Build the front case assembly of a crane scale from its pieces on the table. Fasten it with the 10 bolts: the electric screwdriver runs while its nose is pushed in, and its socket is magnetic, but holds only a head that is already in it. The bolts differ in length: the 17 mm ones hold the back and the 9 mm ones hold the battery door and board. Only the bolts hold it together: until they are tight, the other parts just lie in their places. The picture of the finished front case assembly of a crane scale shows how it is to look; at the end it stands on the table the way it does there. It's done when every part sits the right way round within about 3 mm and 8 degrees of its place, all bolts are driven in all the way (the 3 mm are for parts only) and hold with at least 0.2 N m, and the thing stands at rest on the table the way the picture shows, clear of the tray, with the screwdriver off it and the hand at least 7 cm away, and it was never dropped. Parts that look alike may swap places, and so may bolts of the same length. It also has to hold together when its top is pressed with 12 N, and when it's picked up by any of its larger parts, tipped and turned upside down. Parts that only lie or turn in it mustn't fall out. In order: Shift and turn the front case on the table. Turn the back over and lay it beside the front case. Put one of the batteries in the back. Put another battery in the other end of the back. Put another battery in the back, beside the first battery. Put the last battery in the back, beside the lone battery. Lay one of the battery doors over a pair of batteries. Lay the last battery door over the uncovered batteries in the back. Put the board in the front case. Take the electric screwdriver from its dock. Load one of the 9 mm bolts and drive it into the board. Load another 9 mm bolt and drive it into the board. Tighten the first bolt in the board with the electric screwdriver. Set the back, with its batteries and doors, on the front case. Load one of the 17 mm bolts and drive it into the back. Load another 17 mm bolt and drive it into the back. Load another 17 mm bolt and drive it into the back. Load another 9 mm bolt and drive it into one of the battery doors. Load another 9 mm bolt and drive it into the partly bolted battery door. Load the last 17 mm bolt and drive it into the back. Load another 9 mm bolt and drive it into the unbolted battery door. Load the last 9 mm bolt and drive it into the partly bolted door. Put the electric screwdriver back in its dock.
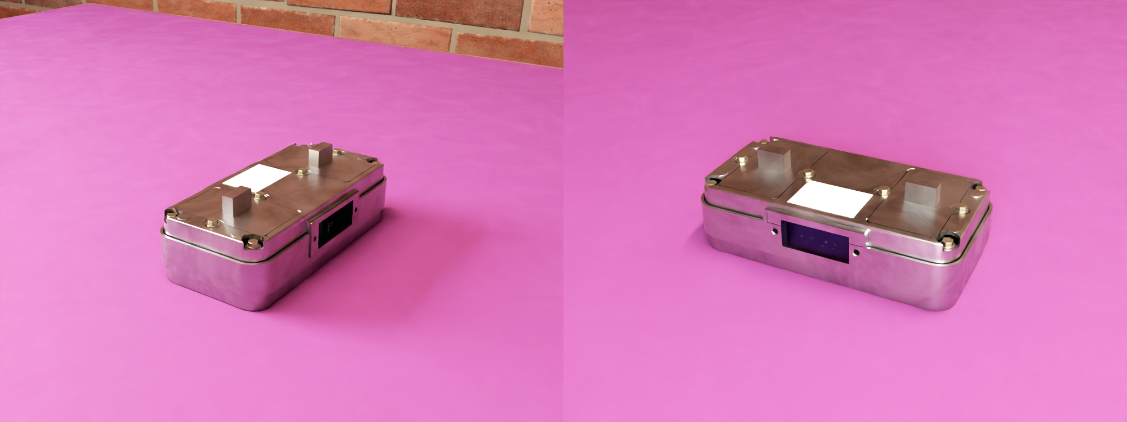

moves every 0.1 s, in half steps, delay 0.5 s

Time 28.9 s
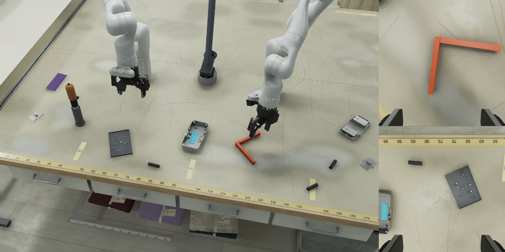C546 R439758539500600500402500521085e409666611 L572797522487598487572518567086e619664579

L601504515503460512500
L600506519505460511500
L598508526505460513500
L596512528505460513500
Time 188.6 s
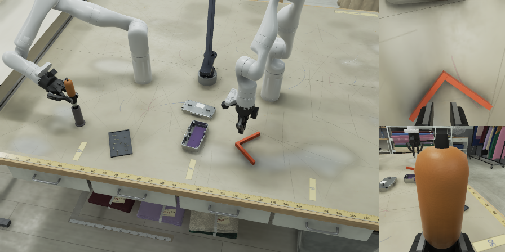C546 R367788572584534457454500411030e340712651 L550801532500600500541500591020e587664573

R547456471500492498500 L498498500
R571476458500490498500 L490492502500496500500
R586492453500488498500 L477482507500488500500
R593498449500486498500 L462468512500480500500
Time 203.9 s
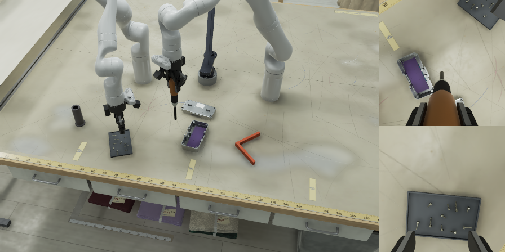C546 R421805541500600500531500405062e414671598 L480763556500600500426500568036e550669588

R506544478500512500500
R504532491
R500516500
hold
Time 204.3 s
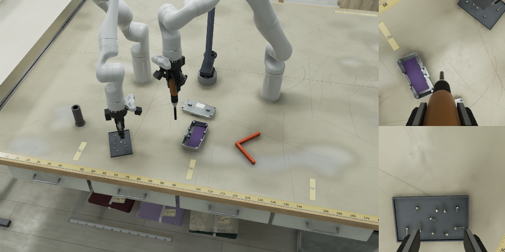C546 R424809533500600500512500401030e416678589 L480763556500600500426500568036e550669588

hold
hold
hold
R500500500
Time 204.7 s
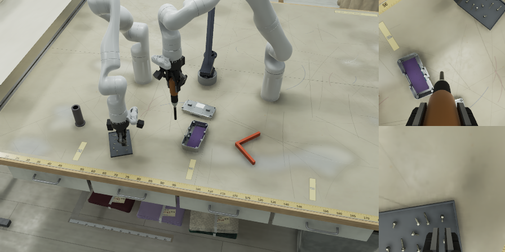C546 R425817528500600501504501400007e417682583 L480763556500600500426500568036e550669588

hold
hold
hold
hold
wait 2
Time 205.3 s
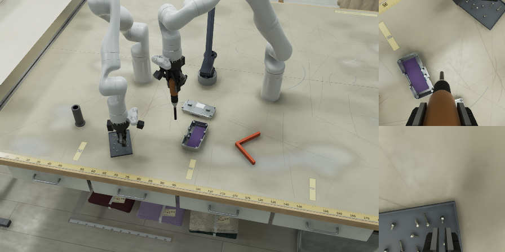C546 R425818529500600500504500400007e417682583 L480763556500600500426500568036e550669588

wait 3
R498504498
R494512499
R489520498
R488526501
R490526500
R496522501
R500516498
R502514498
R502514500
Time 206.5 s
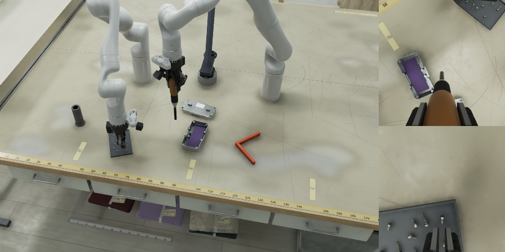C546 R423821528500600500504500400007e417683582 L480763556500600500426500568036e550669588

R502512502
R500508502
hold
hold
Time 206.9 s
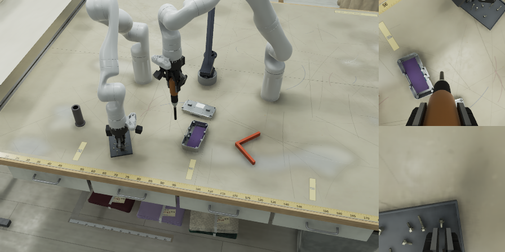C546 R423825528500600500504500400007e416686580 L480763556500600500426500568036e550669588

R500504502500500500495
hold
hold
hold
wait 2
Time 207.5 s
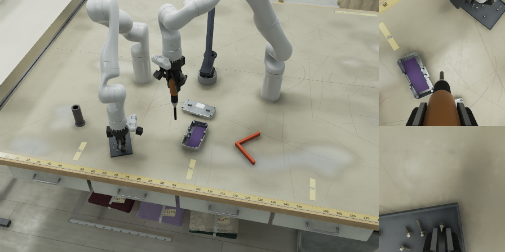C546 R423827528500600500504500400007e416687579 L480763556500600500426500568036e550669588

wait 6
R500494502503498495500
R503482503508496488500
R506460501511492477500
R519446502515488466500
R542444507519486455500
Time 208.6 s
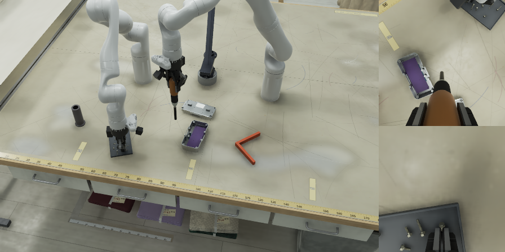C546 R423827528500600500504500400002e416687579 L480763556500600500426500568036e550669588

R570452513523482446500
R590464519522482440500e423574474
R599472521519482438500
R604478526517484439500
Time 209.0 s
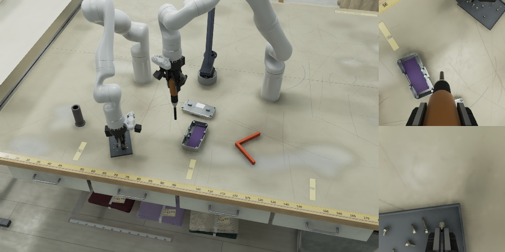C546 R424823529508600505508504400002e410687580 L480763556500600500426500568036e550669588

R607480530517484437500 L502496498500498500500
R603484533515486435500e448614466 L505488495500492500500
R600488536515490435500 L508478492500484500500
R594492537513492440500 L516460488500474500500
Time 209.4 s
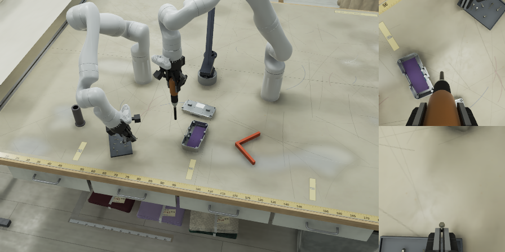C546 R440812532545586524525513404002e391701576 L480763556500600499426500568036e550669588

R592494535511494446500 L521444485500464500500
R574492529506496462500 L522444481500460502500
R555492525504498479500 L520462481500464500500
R536492517502500491500 L514490489500478498500
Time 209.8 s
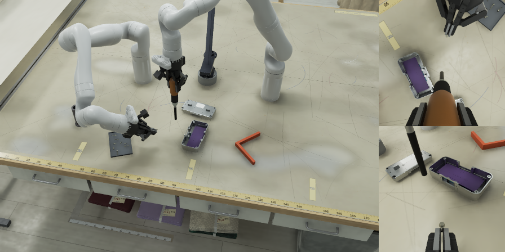C546 R459808538570560538540510409002e384716571 L480762555500600500425500566036e551669588

R525494513 L505510497
R513496505 L500514500500498500500
hold
L500496500
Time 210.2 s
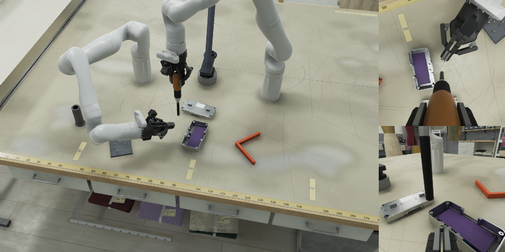C546 R477807545585528545547501412002e380738565 L484752552499600500411500546036e554667590

hold
hold
hold
hold
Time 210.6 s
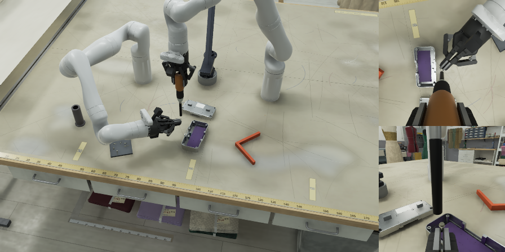C546 R483805548586524546547500412002e381739564 L486752551500600500407500537036e554667590

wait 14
L500502498
L501506494
L500510490
L500510490
R500498500 L501508496
L502506498
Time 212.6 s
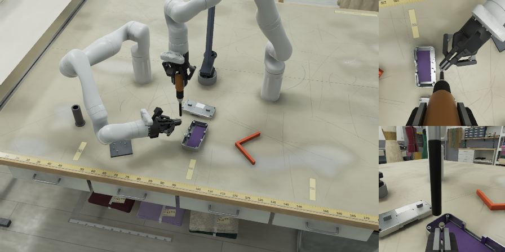C546 R483805548586524546547500412002e381739564 L486752551500600499407500537036e555666590

L500502500
hold
hold
hold
